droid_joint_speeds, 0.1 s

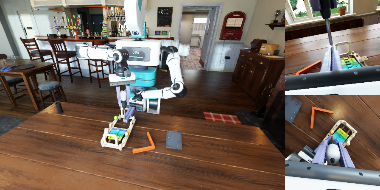R joints 98 8 -91 78 98 -91 41, 478 12 266, 0 0 -100, 49 -87 -1, 34. L joints 57 16 -118 110 -31 -99 -69, 465 13 141, 97 -12 -19, -12 -99 0, 2. Torso joints 408. Base. Camera 1101 245 644, -88 -18 -45, -20 98 1

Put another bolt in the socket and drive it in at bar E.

[0.15, 0.01, -0.13, 0.03, 0.17, 0.07, 0.00, 0.81, 0.02, 0.01, 0.02, 0.04, 0.02, -0.01, -0.03, 1.00, -0.015, 0.000, 0.000, 0.00]
